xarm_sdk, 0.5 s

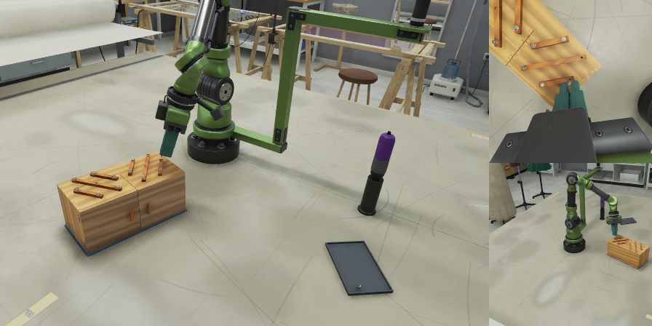R 292 65 913, 18 -22 -96, -78 -63 0, 6. Camera 879 607 1348, -75 -42 -51, -52 85 6
arm.set_servo_cartesian([291.9, 65.3, 912.8, -179.8, -16.4, -51.3])
arm.set_gripper_position(54)

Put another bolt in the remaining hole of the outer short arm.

arm.set_servo_cartesian([291.3, 66.2, 904.5, -179.8, -16.4, -51.2])
arm.set_gripper_position(0)
